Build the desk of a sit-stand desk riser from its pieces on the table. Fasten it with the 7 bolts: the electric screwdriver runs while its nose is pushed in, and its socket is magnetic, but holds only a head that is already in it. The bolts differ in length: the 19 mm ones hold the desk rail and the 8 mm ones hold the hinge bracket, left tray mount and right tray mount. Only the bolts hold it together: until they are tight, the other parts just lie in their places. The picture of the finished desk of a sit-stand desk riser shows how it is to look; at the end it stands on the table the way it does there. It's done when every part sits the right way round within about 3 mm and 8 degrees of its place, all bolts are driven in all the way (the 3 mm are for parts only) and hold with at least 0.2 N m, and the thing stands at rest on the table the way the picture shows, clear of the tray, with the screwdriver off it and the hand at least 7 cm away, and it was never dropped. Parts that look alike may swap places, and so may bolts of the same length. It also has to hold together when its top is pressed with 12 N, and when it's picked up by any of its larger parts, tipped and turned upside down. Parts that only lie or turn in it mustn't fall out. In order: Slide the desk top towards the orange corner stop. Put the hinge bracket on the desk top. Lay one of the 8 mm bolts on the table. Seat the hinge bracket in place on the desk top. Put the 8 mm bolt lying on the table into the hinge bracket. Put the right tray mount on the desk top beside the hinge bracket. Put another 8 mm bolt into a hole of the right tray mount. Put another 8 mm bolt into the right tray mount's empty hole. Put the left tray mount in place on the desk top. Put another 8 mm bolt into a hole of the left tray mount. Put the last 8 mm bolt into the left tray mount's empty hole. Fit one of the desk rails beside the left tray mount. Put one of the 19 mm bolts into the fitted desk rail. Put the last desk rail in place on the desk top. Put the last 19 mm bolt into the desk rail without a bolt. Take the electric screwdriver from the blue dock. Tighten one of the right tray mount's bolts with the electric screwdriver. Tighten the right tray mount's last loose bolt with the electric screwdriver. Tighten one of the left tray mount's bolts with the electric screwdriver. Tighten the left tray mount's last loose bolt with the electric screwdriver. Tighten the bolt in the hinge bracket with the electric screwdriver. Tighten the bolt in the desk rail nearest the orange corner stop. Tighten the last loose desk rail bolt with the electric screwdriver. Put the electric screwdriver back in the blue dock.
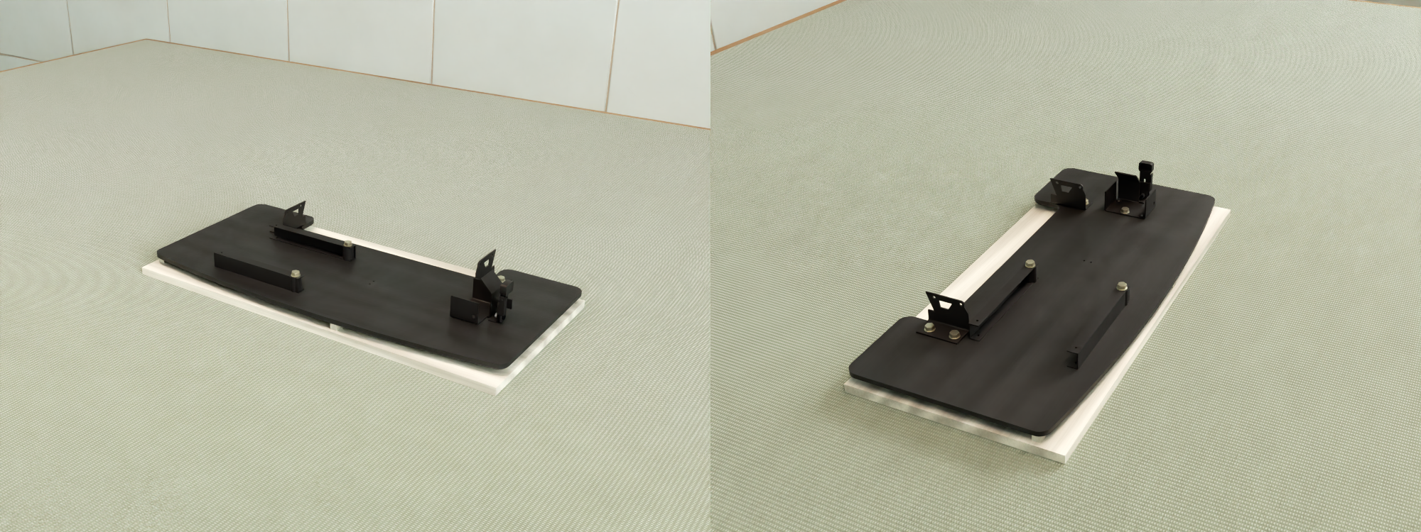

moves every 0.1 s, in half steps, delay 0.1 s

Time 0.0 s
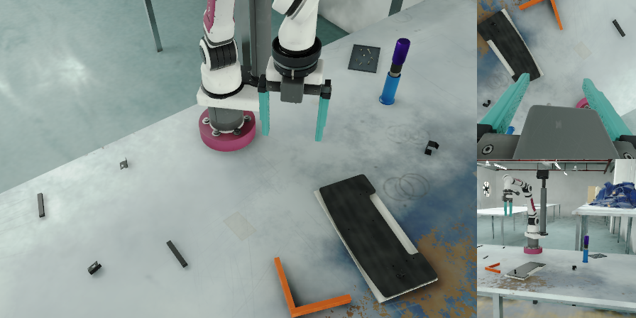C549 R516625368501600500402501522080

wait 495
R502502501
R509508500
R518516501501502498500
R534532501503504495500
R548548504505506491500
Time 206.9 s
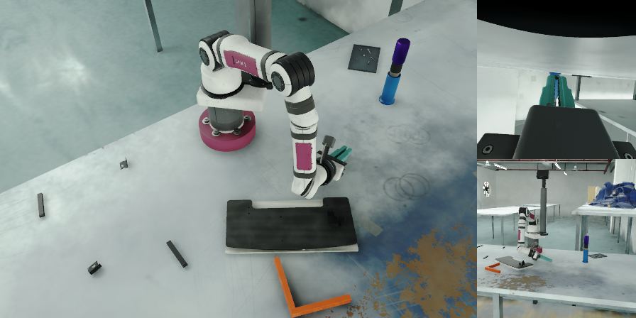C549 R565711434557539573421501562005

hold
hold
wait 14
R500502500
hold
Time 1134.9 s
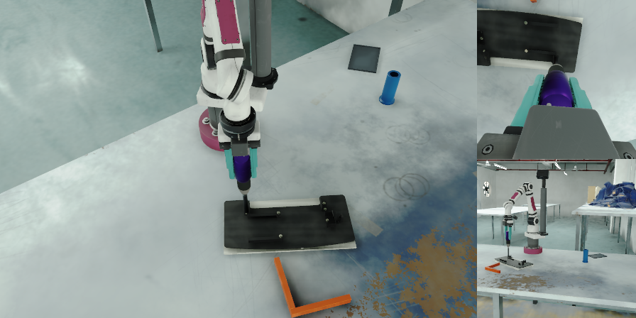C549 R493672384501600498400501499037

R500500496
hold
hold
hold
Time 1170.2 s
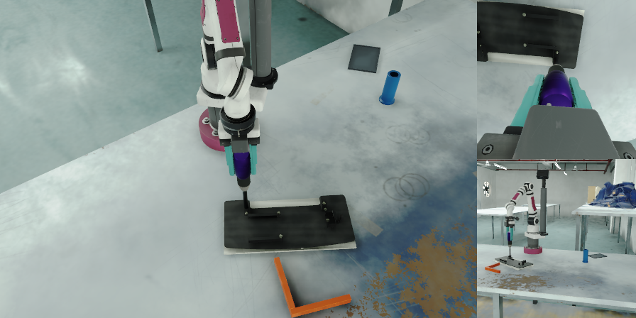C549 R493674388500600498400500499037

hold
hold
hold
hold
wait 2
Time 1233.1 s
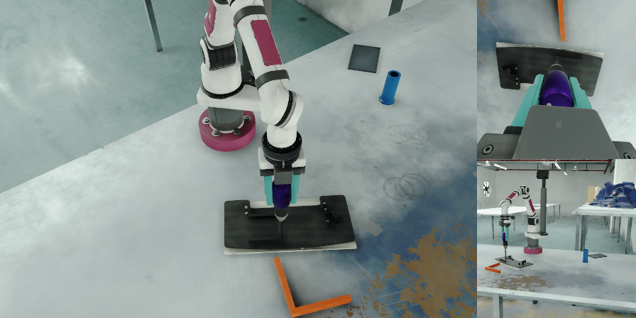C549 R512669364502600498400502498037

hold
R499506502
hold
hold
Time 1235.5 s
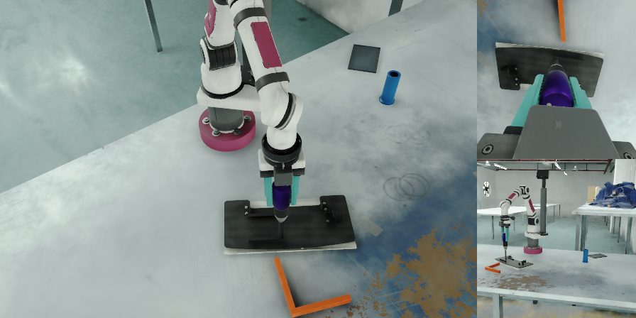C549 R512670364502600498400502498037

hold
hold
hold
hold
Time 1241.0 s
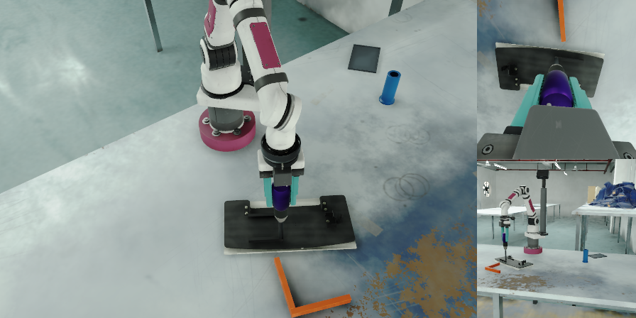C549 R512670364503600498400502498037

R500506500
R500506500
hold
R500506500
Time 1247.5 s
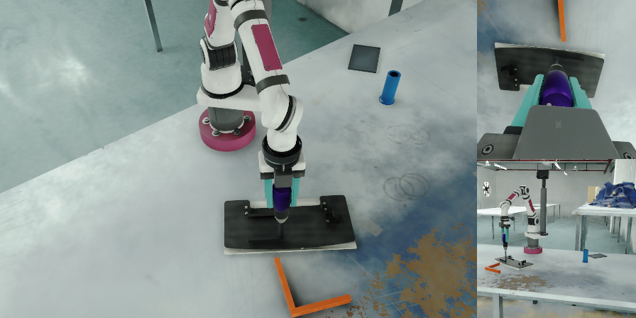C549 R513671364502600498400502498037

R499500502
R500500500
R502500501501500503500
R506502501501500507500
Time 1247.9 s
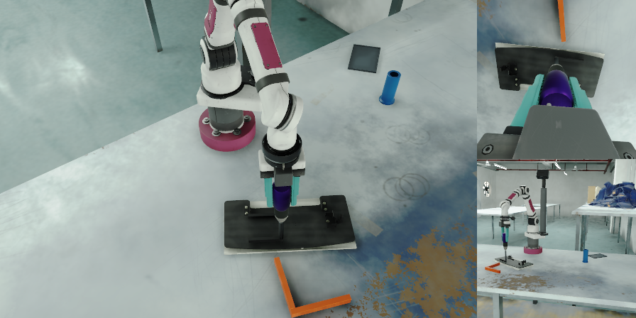C549 R513670364501600498400501498037

R511502501500500509500
R512502500500500509500
R512502500501500510500
R513502501500500512500
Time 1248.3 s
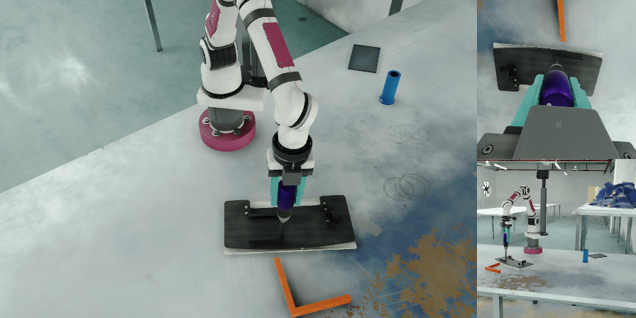C549 R515670364495600498400495498037

R513502501500500512500
R513502501500500512500
R513504501500500512500
R515504502499500511500
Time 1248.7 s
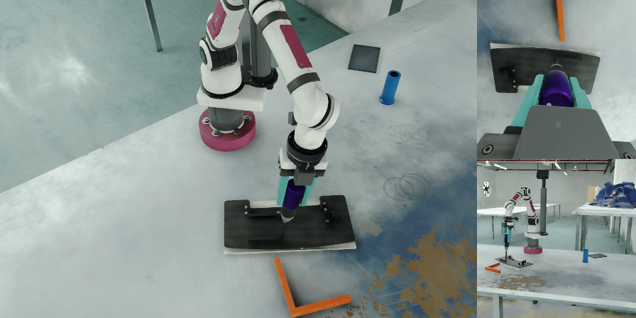C549 R518670364487599498401487498037

R514504499500500509500
R514504499501500510500
R514504499501500510500
R515504502500500509500
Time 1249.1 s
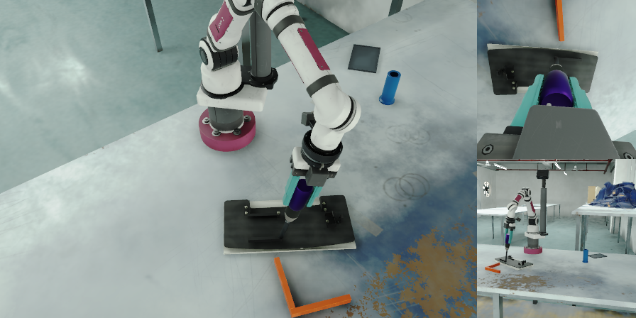C549 R521671364479598499402479498037

R513504501500500509500
R515504502500500509500
R515504502500500509500
R516504500500500509500
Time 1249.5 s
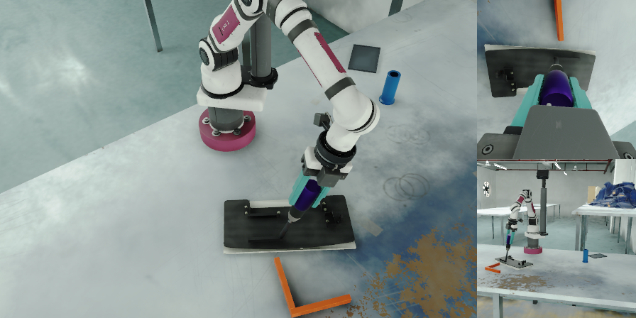C549 R524671364471596498404471498037

R514504499500500509500
R513504501501500507500
R510504499500500504500
R507504499501500503500
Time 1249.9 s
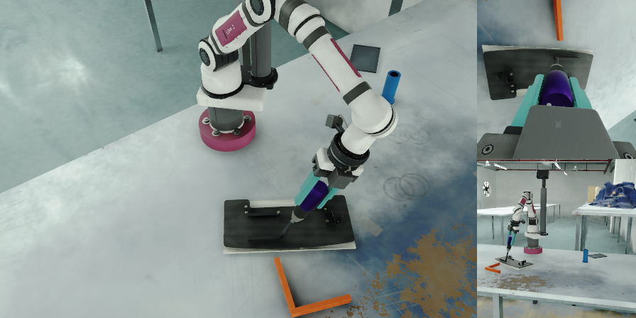C549 R527672364463593498407463498037

hold
R502500501500500500500
R502498501
R502496501
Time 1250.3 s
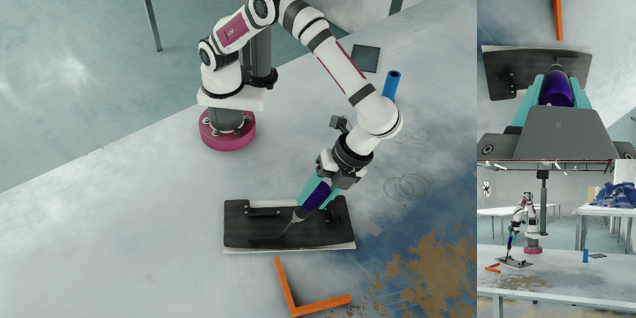C549 R527672364462592498408462498037

R500492500
R500486500
R500474500
R499466502
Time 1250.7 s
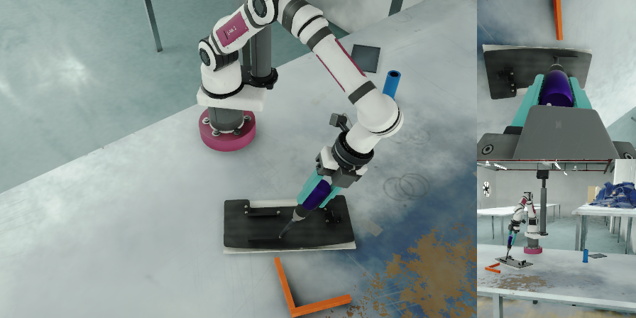C549 R527671364462593498407462498037

R494466506500500496500
R484470512503498490500
R469476522505498482500
R459484532507498476500
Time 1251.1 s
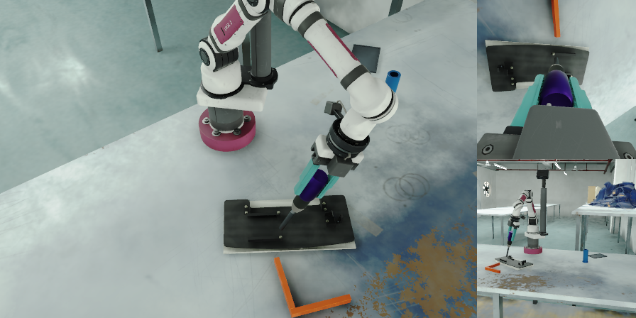C549 R524664367470595499405470497037

R458488543505498471500
R459488548502500469500
R464490548499504469500
R470490541498504476500
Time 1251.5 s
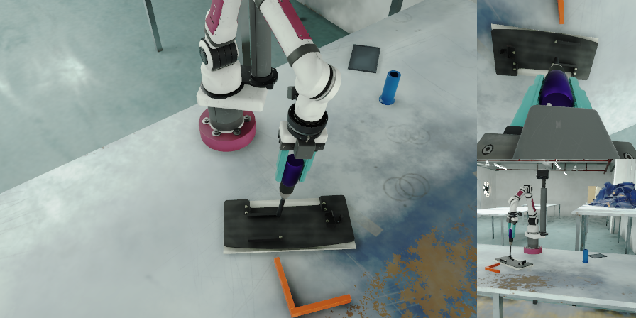C549 R516662375489599500401489496037

R481492526497504485500
R489494515498502492500
R494496506
hold
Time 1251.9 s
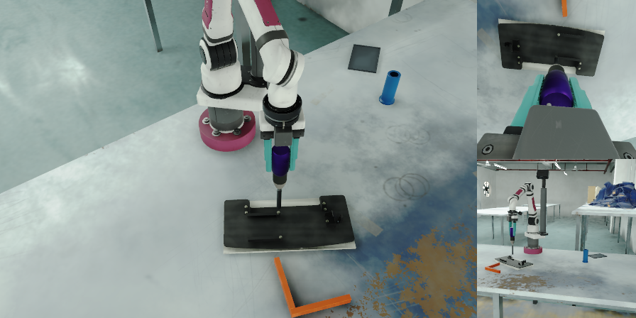C549 R513661380500600498400500498037

R500498500
hold
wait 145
R500500500
R499510502
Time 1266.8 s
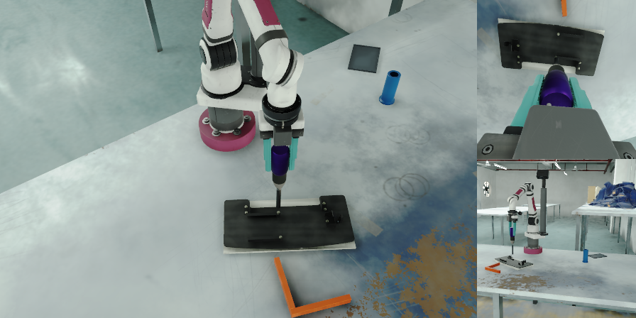C549 R513661380500600498400500498037

R500530504
R502536505498498499500
R500520504
R499504502
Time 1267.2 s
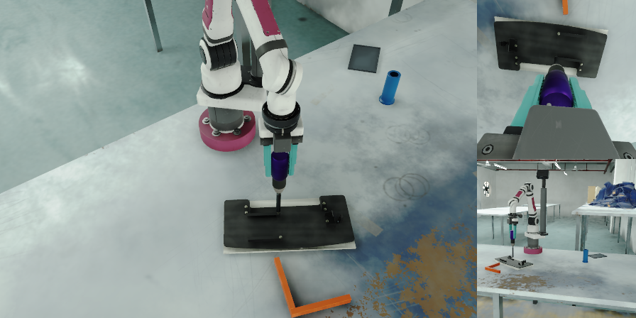C549 R513667380500600497400500497037

R500498500
hold
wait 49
R503498499501500503500
R504498500
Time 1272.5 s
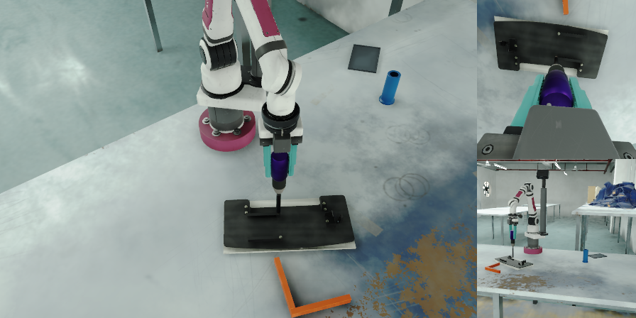C549 R513667380500600497400500497037

hold
hold
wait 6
R500500500
R499502502
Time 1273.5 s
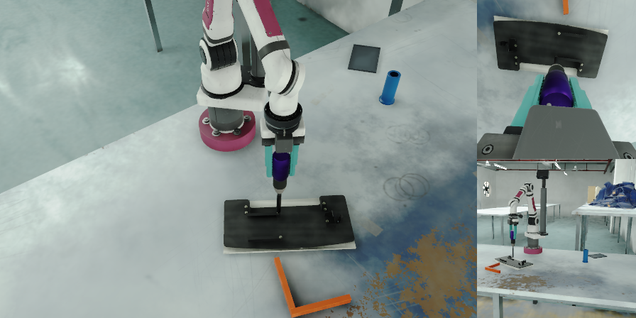C549 R513667380499600497400499497037

R499504502498500499500
hold
hold
R500500500
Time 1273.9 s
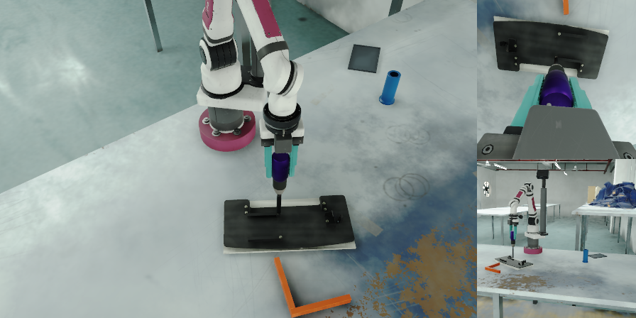C549 R513668381500600497400499497037

hold
hold
hold
hold
hold
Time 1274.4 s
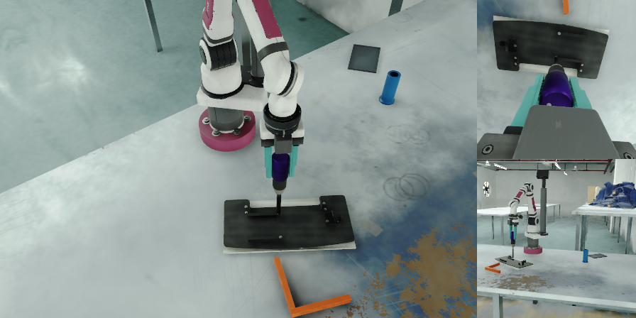C549 R513668381499600497400499497037

hold
R496498503498502499500
R495500504499502497500
hold
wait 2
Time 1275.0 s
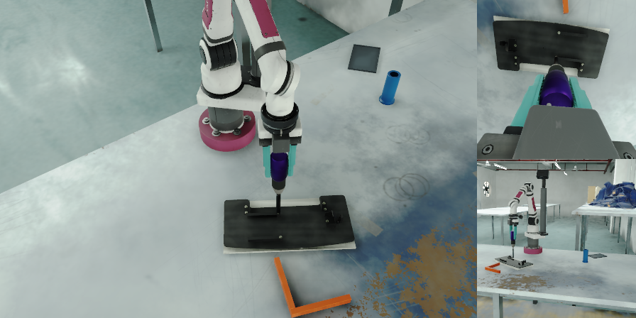C549 R512668381501600497400501498037

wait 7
R500502500
hold
R500504500
R498506499
R498506499
R500506500
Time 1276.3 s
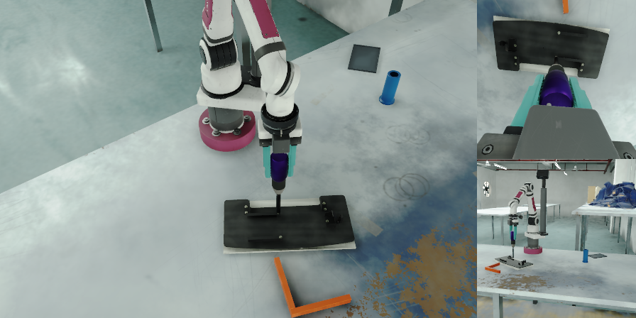C549 R512669381501600497400501498037

R500506500
hold
hold
hold
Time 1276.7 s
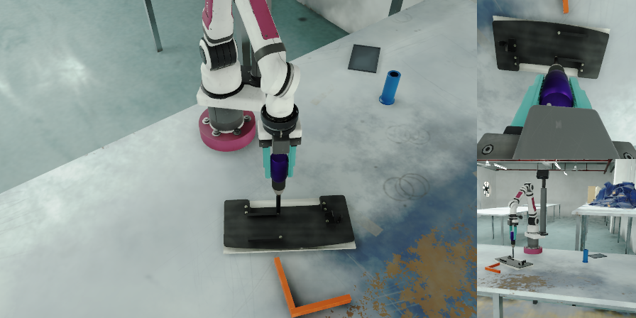C549 R512669381501600497400501498037

hold
hold
R498506499
hold
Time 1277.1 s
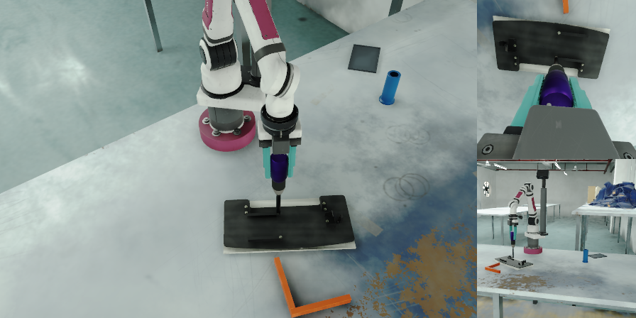C549 R512669381501600497400501498037

R500506500
hold
R500506500
hold
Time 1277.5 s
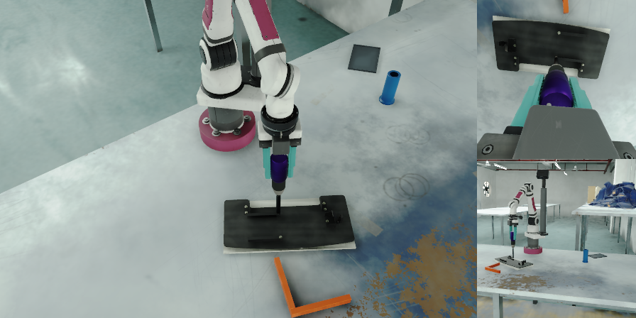C549 R512669381501600497400501498037

hold
R500506500
hold
hold
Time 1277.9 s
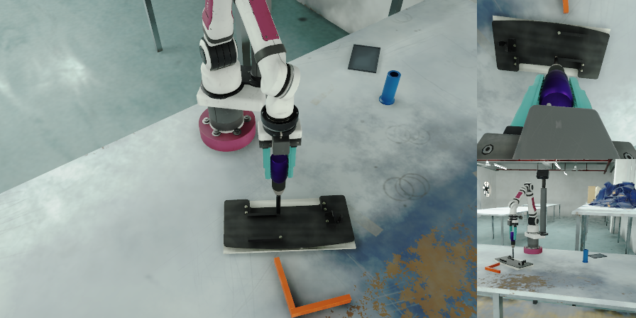C549 R512670381501600497400501498037

R497506501
hold
R500506500
hold
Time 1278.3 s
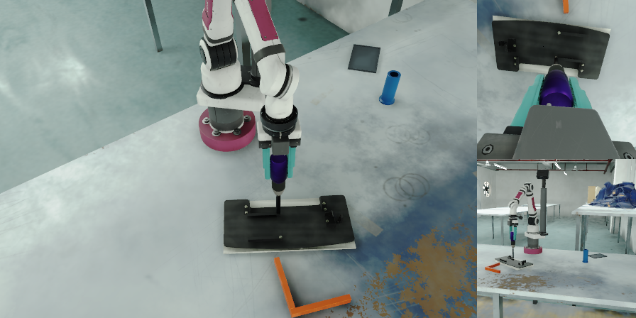C549 R512670381501600497400501498037

hold
hold
hold
hold
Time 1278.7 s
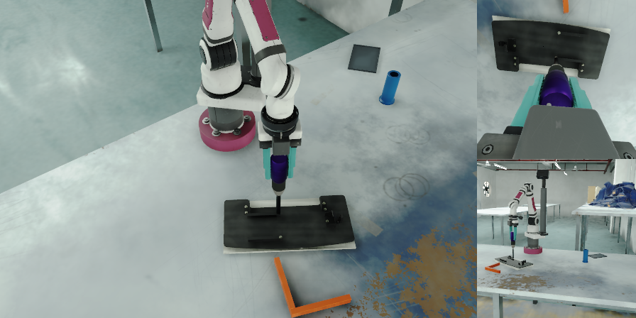C549 R512670381501600497400501498037

hold
hold
hold
hold
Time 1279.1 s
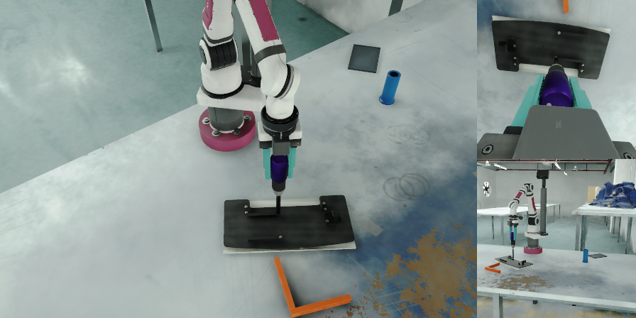C549 R512670381501600497400501498037

hold
hold
hold
hold
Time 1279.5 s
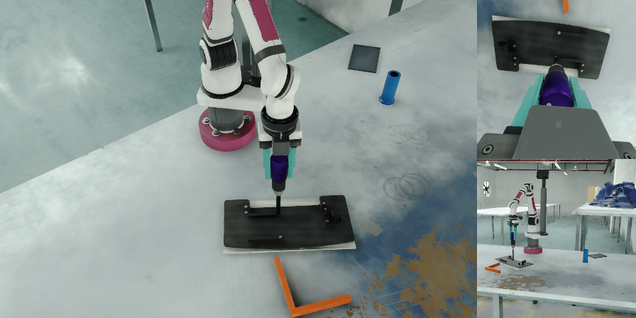C549 R512670381501600497400501498037

hold
hold
hold
hold
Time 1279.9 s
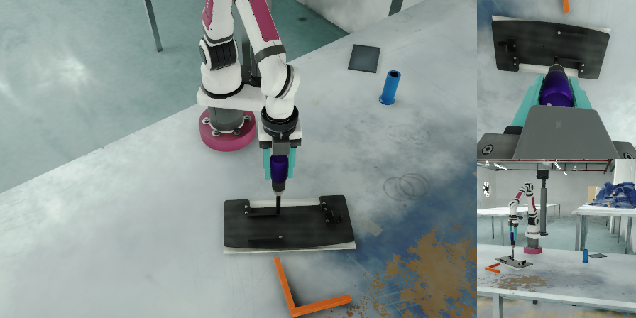C549 R512670381501600497400501498037

hold
hold
hold
hold
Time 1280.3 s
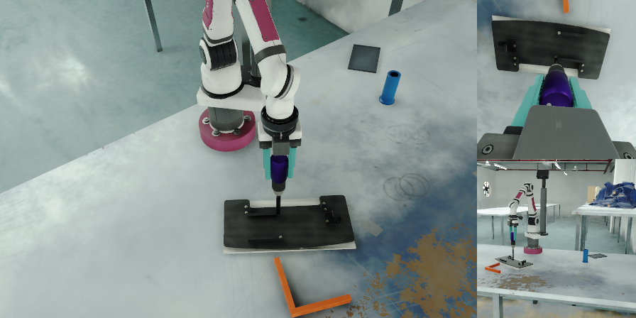C549 R512670381501600497400501498037

hold
hold
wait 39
R500504500
R500506500
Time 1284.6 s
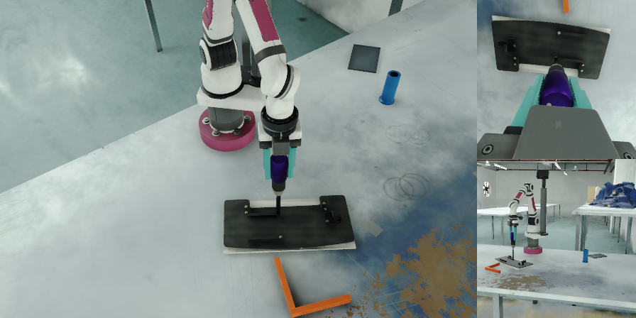C549 R512670381501600497400501498037

hold
hold
hold
R500506500
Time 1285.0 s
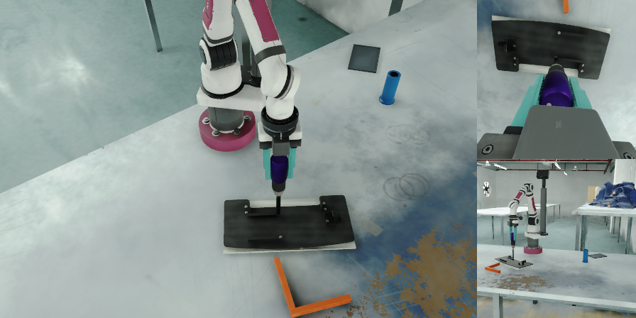C549 R512670381501600497400501498037

hold
hold
R498506499
hold
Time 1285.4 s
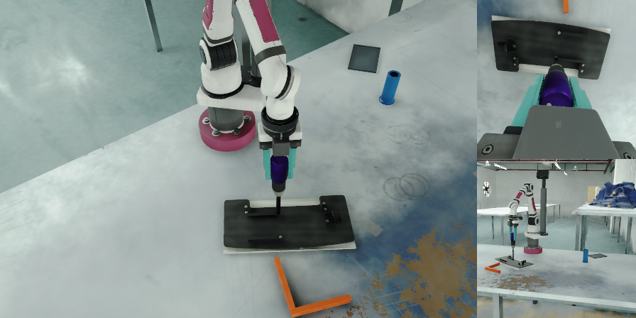C549 R512671381501600497400501498037

hold
R499506502
hold
hold
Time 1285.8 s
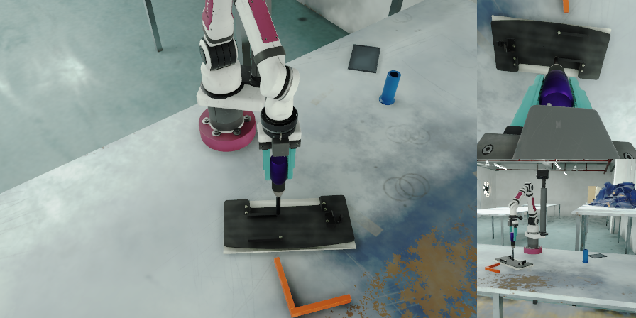C549 R512671381501600497400501498037

hold
hold
hold
hold
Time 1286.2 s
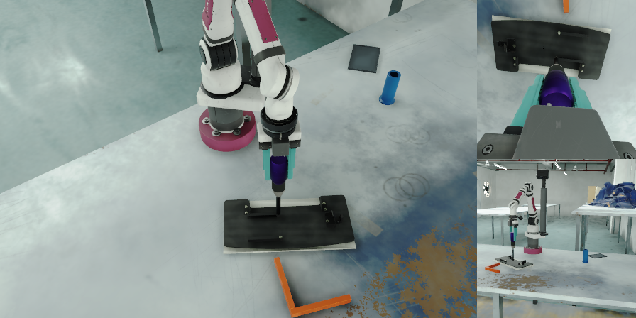C549 R512671381501600497400501498037

hold
hold
hold
hold
R498506499
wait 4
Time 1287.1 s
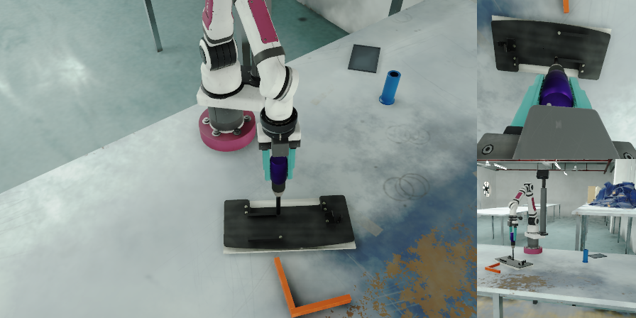C549 R512671381501600497400501498037

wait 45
R500502500
R500500500
R500500500
R502500501500500504500
